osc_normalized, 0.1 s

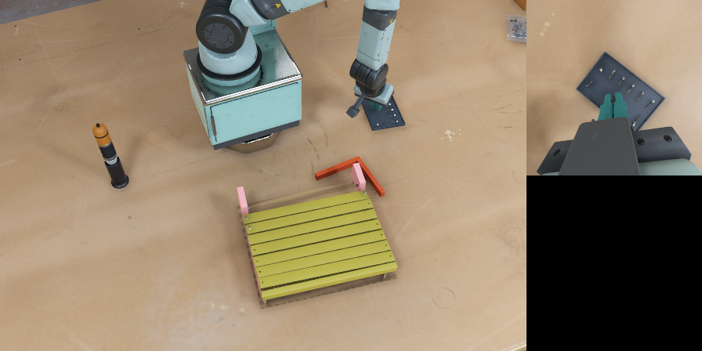R 78 363 32, -28 34 -90, 78 63 0, 6. Camera 1105 -281 1219, -60 17 -78, 33 94 -5

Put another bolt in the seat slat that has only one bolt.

[0.007, 0.002, -0.010, 0.001, -0.004, 0.043, 0.92]
